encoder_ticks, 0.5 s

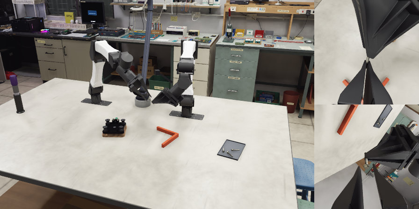R joints 51 24 73 26 73 31, 352 172 216, 28 80 -53, -59 58 56, 24. L joints -10 -14 118 58 48 98, 348 203 198, 35 -61 -71, -94 -27 -23, 4. Camera 1578 656 777, -86 -30 -41, -33 94 -1
2629,2323,2880,2345,2883,2399,24,1935,1884,3395,2703,2598,3162,4

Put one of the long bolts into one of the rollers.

2630,2323,2880,2343,2886,2400,8,1935,1884,3395,2703,2598,3162,0
